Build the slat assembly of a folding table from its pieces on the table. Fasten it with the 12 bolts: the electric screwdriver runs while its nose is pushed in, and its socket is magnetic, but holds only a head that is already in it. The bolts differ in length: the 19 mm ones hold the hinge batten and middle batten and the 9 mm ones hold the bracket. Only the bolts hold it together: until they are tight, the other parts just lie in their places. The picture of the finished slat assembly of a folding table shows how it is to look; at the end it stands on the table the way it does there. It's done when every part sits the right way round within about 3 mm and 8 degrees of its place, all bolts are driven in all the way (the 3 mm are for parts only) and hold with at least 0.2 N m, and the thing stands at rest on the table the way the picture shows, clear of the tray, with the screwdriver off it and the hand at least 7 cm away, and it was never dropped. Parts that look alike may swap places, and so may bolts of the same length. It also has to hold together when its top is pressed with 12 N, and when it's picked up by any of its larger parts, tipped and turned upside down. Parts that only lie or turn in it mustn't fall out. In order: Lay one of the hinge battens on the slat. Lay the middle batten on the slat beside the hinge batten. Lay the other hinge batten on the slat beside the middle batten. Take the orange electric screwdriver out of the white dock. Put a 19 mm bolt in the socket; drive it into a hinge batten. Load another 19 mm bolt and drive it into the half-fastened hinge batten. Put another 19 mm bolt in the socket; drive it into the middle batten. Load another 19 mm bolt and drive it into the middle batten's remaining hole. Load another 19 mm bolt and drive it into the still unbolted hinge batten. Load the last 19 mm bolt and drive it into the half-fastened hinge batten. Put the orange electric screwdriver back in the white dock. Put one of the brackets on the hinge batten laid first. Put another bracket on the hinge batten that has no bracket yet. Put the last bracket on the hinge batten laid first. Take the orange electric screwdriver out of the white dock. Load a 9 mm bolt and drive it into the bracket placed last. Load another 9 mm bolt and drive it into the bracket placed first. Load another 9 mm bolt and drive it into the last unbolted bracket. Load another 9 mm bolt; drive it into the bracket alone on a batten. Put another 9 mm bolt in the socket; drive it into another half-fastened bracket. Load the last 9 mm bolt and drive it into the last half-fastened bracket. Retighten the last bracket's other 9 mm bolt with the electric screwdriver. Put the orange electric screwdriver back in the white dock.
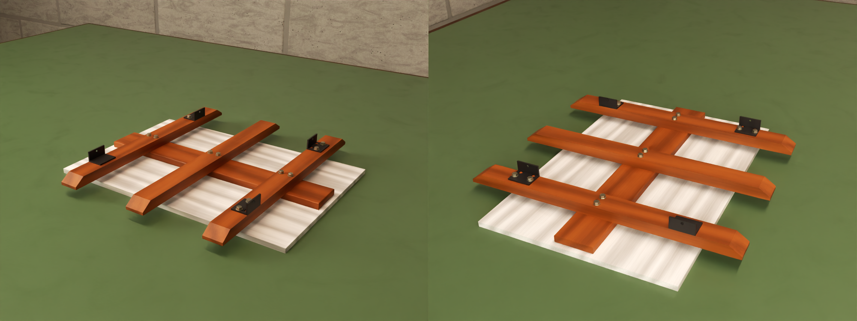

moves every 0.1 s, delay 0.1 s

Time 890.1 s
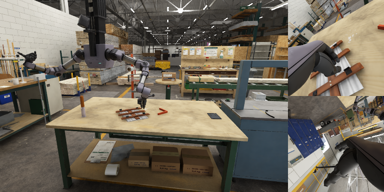C515 R239497613503460408596526492096t515488623i526602626m505606625r484606622l460603603e247546719 L496627633499600506538506408011t515466624i522440625m505440625r489460566l473462560e500528666

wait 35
Lt500501500i500498500
Lt500510502i501488503m500505496
Lt500525503i503473503m500517478
Lt500538500i504463500m500518460
Lt500536496i503469496m500509462
Li502482496m500499472
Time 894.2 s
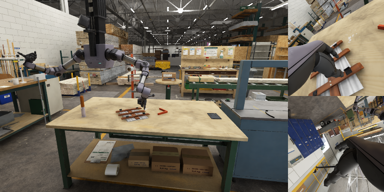C515 R239497613503460408596526492096t515488623i526602626m505606625r484606622l460603603e247546719 L496627633499600506538506408039t515489627i524413629m505457602r489460566l473462560e500529666

Lm500498487
hold
hold
hold
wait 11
R502502501 L501500499500499498500t500492502i500502501
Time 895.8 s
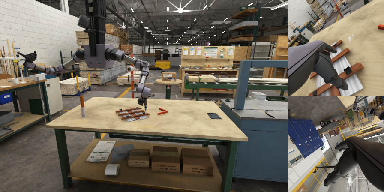C515 R239497613503460408596526492096t515488623i526602626m505606625r484606622l460603603e247546719 L496627633499600506538506408070t515512623i526397625m505457574r489460566l473462560e500529666

R510508504502501499500 L505499495500494493500t500488502i499506501
R519517509504503498500 L509498491499487488500t500486501i499509500
R528528513506504497500 L512496486498482482500t500488497i499510500
R533535514507504496500 L514496484498479479500t500489491i499509496
R534535514507504496500 L513495483498477479500t500490487i499509492
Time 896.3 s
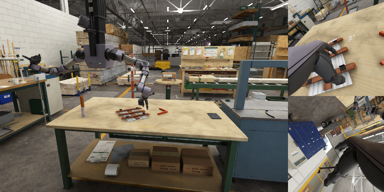C515 R249508617497468405597523489096t515488623i526602626m505606625r484606622l460603603e248548734 L502626628521598507559494419045t515493621i524410625m505457574r489460566l473462560e500528665

R534533514507504496500 L513495483497475479500t500490487i499510488
R533532516508504497500 L514495483497475479500t500490492i499509487
R533533516508504497500 L514496483496475480500t500489496i499509491
R533535517508504496500 L511495484496475481500t500490499i499509496
R535536517508504496500 L510494484495475481500t500490500i499510500
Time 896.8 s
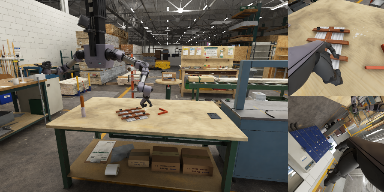C515 R266526625487481403597519484096t515488623i526602626m505606625r484606622l460603603e251545753 L510623620548585519581465453021t515477608i523426609m505457574r489460566l473462560e499530663

R536535517508504496500 L509493484494474482500t500491500i499511500
R536534517508504496500 L508493483494473483500i499511500
R535534516508504496500 L508492483493473484500i499505500
R534533514508503497500 L507493484493473485500t500498500i499505500
R536533514508503496500 L507492484493472485500t500503500i500501499
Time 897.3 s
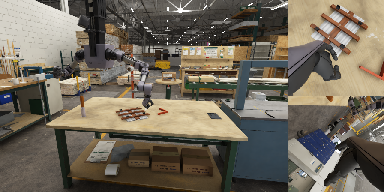C515 R281542633479494402596515478096t515488623i526602626m505606625r484606622l460603603e260551762 L514619613559573535580440492005t515468608i522438610m505457574r489460566l473462560e498531661

R537533514508503496500 L507492483492472485500t501499498i499509496m500500498r500500499l500500499
R536535515508504496500 L506493482491472486500t502488493i499516491m500500497r500500497l500500497
R534536517509504496500 L506494482491472487500t503479489i498521487m500500497
R533537518509504496500 L505494482490471488500t502484492i499512492m500500497r500500497l500500497
R532536517508503496500 L504493482490471488500t500504503i501491505m500500503r500500503l500500502
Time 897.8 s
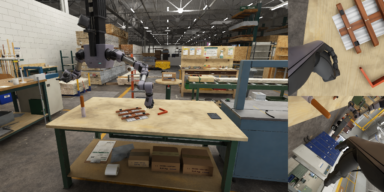C515 R299560641471508405595512472096t515488623i526602626m505606625r484606622l460603603e280562770 L517615605553565554555425536000t516461604i521451605m505457571r489460563l473462557e497532659

R528531513507502496500 L505492482489472489500r500500503l500500503
R522523509506502497500 L504492481489472491500t499505504
R512512505 L503493479488471491500
R504504502 L503493479488472492500
L503493479487471492500
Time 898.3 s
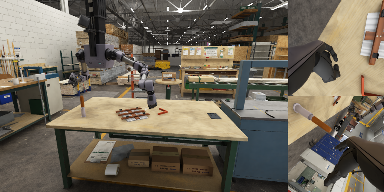C515 R310572647467517407594511469096t515488623i526602626m505606625r484606622l460603603e307568776 L519611596534569564514429569001t515465608i522442609m505457574r489460566l473462559e496533657

L505492479487472493500
L506491479487472493500
L506490477486472494500
L506489477485472495500
L507489477484472495500
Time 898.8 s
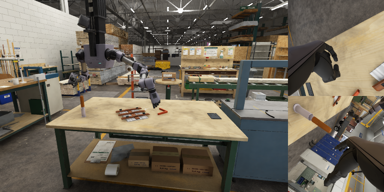C515 R310572647468518407595511469096t515488623i526602626m505606625r484606622l460603603e306568776 L521607584512581558468448579001t515465608i522442609m505457575r489460566l473462559e495534655

L508488478484472496500
L507489478484472497500
L508486477483472497500
L507485477482472498500
L508485478482473498500
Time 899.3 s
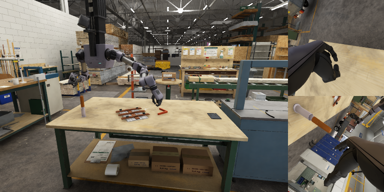C515 R310572647468518407595511469096t515488623i526602626m505606625r484606622l460603603e306568776 L524600571492595530426475562001t515465608i522442609m505457575r489460566l473462559e494533652

L509485478482473499500
L510484478481473500500
L511484479482475500500
L510485481483478500500
L507490486487483500500
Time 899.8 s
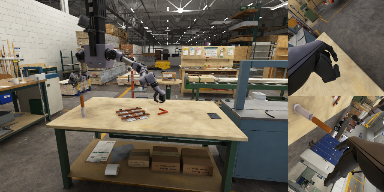C515 R310572647468518407595511469096t515488623i526602626m505606625r484606622l460603603e306568776 L529593560487599497406489531001t515465608i522442609m505457575r489460566l473462559e493533650

L504494492493490500500
hold
hold
L500501501500500499500
hold
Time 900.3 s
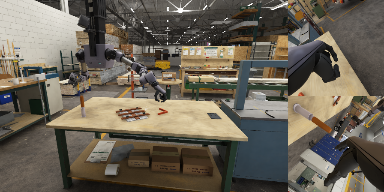C515 R310572647468518407595511469096t515488623i526602626m505606625r484606622l460603603e306568776 L530591556488598487403491520001t515465608i522442609m505457575r489460566l473462559e491534649

L500500500
hold
B498504500
B494515501
B487529502
B481543502
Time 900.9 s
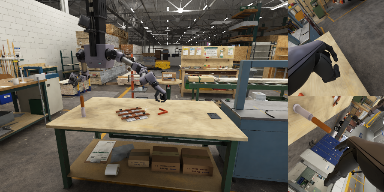C515 R311572647468518407595511469096t515488623i526602626m505606625r484606622l460603603e308568776 L531591556489598487402491520001t515465608i522442609m505457575r489460566l473462559e494535649

B477552502
B476555503
B477553503
B480545503
B485534502
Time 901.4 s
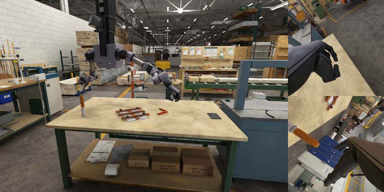C515 R340572647469518407595511470096t515488623i526602626m505606625r484606622l460603603e335568776 L561591559489598486402492519001t515465608i522442609m505457575r489460566l473462559e521534651

B492518501
hold
hold
hold
hold
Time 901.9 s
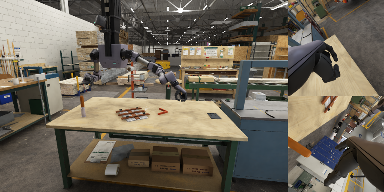C515 R350572647469518407595511470096t515488623i526602626m505606625r484606622l460603603e345568777 L571591560489598486402491519001t515465608i522442609m505457575r489460566l473462559e532534652

hold
hold
hold
hold
hold
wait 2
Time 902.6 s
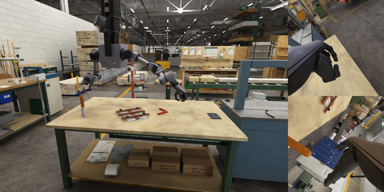C515 R350572647469518407595511471096t515488623i526602626m505606625r484606622l460603603e345568777 L571591560489598486402492519001t515465608i522442609m505457575r489460566l473462559e531534652

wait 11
R500503500
R500513499
R500525498
R500536498
R500541498
R499545498
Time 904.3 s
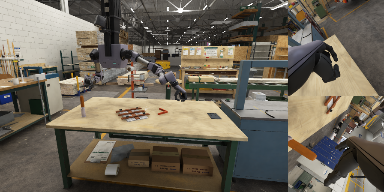C515 R350581647469518407595511471096t515488623i526602626m505606625r484606622l460603603e354570775 L571591560489598486402492519001t515465608i522442609m505457575r489460566l473462559e532534652

R499548498
R500547499
R500546500
R500546500
R500543500501500500500
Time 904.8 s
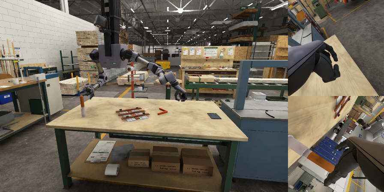C515 R349604646469517406595510471096t515488623i526602626m505606625r484606622l460603603e367573769 L571591560489598486402492519001t515465608i522442609m505457575r489460566l473462559e532534652

R500537500
R500527500
R500515500
hold
hold
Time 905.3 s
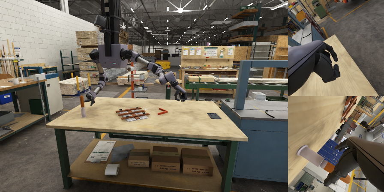C515 R349621646469517406595511471096t515488623i526602626m505606625r484606622l460603603e369575764 L571591560489598486402492519001t515465608i522442609m505457575r489460566l473462559e531534652

hold
hold
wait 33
R498501495
R495503485
R490505473
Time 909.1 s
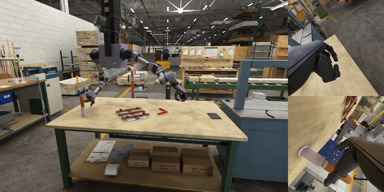C515 R349621644469518407595511471096t515488623i526602626m505606625r484606622l460603603e368577762 L571591560489598487402492519001t515465608i522442609m505457575r489460566l473462559e531534652

R485505463
R482504460
R482502462
R485501469
R490501479
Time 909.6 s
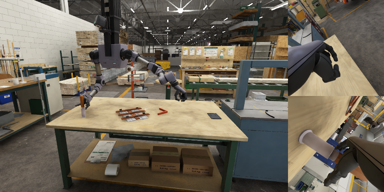C515 R341623627469517406595511471096t515488623i526602626m505606625r484606622l460603603e362582748 L571591560489598486402492519001t515465608i522442609m505457575r489460566l473462559e531535652

R494501488
R498501495
hold
hold
hold
hold
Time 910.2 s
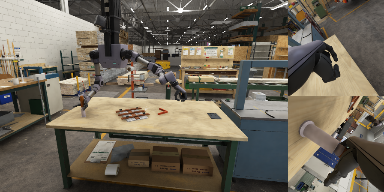C515 R339623622469518407595511471096t515488623i526602626m505606625r484606622l460603603e359583742 L571591560489598486402492519001t515465608i522442609m505457575r489460566l473462559e531534652

R499499499
R499497497
R498495495
R499495495
hold
hold
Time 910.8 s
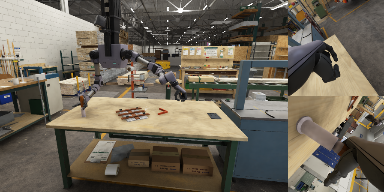C515 R339622620469518407595511471096t515488623i526602626m505606625r484606622l460603603e359583741 L571591560489598486402492519001t515465608i522442609m505457575r489460566l473462559e531534652

R500500500
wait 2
Rt500501500i500501500
Rt504513503i498477502m500488501r500496501l500499500
Rt512537503i495445485m500455489r502474499l503486506
Rt516560491i496439455m500439464r505436474l510455502
Rt513561479i498465440m500450444r505437448l513435477
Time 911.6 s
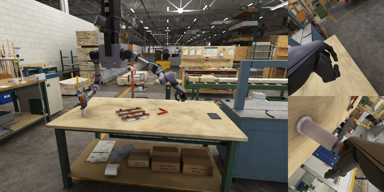C515 R339621620469518407595511471042t523511627i522560621m505575621r486588622l462594607e358583741 L571591560489598486402492519001t515465608i522442609m505457575r489460566l473462559e531534652

Rt508541478r502462443l509450449
Rt503519486m500496474r500493462l503480451
Rt501509491i501506489m500501488l499501471
Rt500504495i501507490m500502489r499503488l499504484
Ri501507489m500504490r499504488l499505484
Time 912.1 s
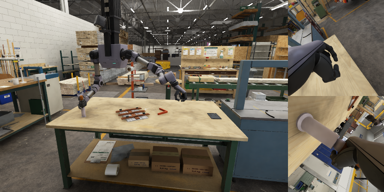C515 R338621619469517406595511471000t535561604i521537572m505538573r489534569l474533566e358583740 L571591560489598486402492519001t515465608i522442609m505457575r489460566l473462559e531534652

R503496504500501501500t500501500i501508489m500504490r499506489l498507484
R503486505498500504500t500502499i501508489m500505489r499507488l498508485
R503476506497500505500t500502500i501509488l498508483
R502470506499500503500m500506488r499508486l498508484
R499468502t499503499i501510488m500507488l498508483
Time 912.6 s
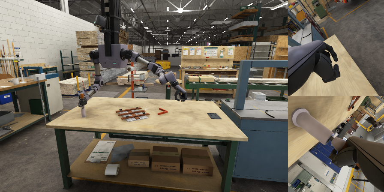C515 R339613621469511406594516470000t535562604i521537570m505537571r489533567l474532565e359583744 L572591560489598486402492519001t515465608i522442609m505457575r489460566l473462559e532534652

R499467502m500507487r499509486
R500467502i501509487m500508487r499510486l498508482
R501468501m500508486
R501469501r499510485
R501471501
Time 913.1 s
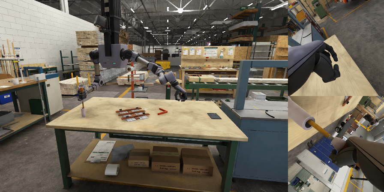C515 R339598621468511406594516470000t535562604i521537569m505536570r489533566l474531564e356582747 L572591560489598486402492519001t515465608i522442609m505457575r489460566l473462559e531534652

R500479501r499510485
R500489499l498509482
Rm500509486
R500499500i501509487r499510485
Rl498509482
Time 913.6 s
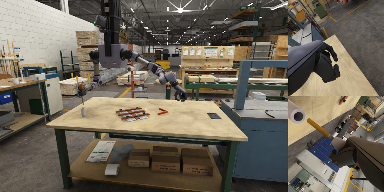C515 R339592621469512406594516471000t535562604i521537569m505536569r489532565l475531563e352582748 L571591560489598486402492519001t515465608i522442609m505457575r489460566l473462559e531534652

hold
Rl498509481
hold
hold
hold
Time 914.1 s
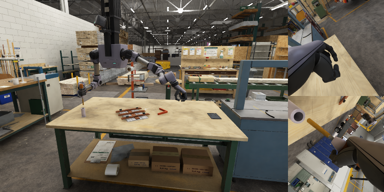C515 R339592621469512406594516471000t535562604i521536568m505535569r489532565l475530563e352582748 L571591560489598486402492519001t515465608i522442609m505457575r489460566l473462559e531534652

hold
Rl498509481
hold
hold
hold
hold
Rm500510487
hold
Ri501510488
Rm500510488
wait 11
Rr499510485
hold
hold
hold
hold
hold
hold
hold
hold
hold
R500499499
R504493496498496502500i501510489r499511486 L500504499
R508484492493491504500 L500508499
R513475487488486507500 L499508499
R517470483485483509500
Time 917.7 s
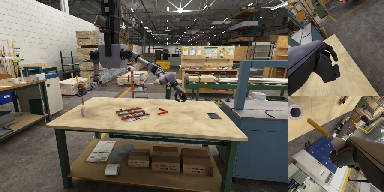C515 R341588620474507404595517475000t535562604i521536569m505535569r489531565l475530563e352582746 L571592560489598487402492519001t515465608i522442609m505457575r489460566l473462559e530536652

R519466480483482510500
R519465479482481510500
R520464479482481511500
R520464479483481511500
R520463478482481511500
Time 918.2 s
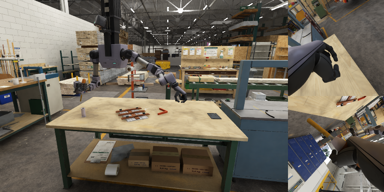C515 R352571610506475403595530498000t535562604i521536569m505535569r489531565l475530562e352584730 L571593560489598486402492519001t515465608i522442609m505457575r489460566l473462559e530537651

R518464477482480511500m500510489
R519464476483480511500
R519463477483481511500
R520461477483481511500
R519461478483481511500
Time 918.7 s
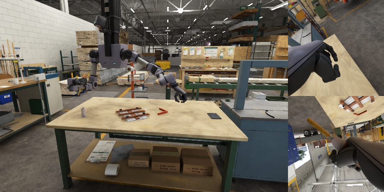C515 R363551600544450425585550516000t535562604i521537569m505536569r489531565l475529562e349581704 L571593560489598487402492519001t515465608i522442609m505457575r489460566l473462559e530537651

R518464480485483510500
R516473485488487509500
R510484492493492506500
Ri501510488
R500499499
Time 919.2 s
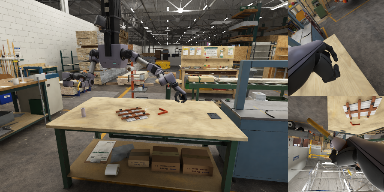C515 R373536593568443453571567521000t535562604i521537569m505536569r489531565l475529562e347571682 L571593560489598486402492519001t515465608i522442609m505457575r489460566l473462559e530537651

R500500500
hold
hold
R500499500500500501500r499511487 B502503505
B505510516
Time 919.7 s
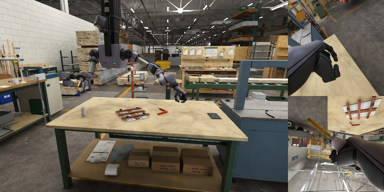C515 R373536593568443453571567522000t535562604i521537569m505536569r489531565l475529562e347571681 L571593560489598486402492519001t515465608i522442609m505457575r489460566l473462559e530537651

B509519531
B513528545
B516535556
B518541565
B520546573
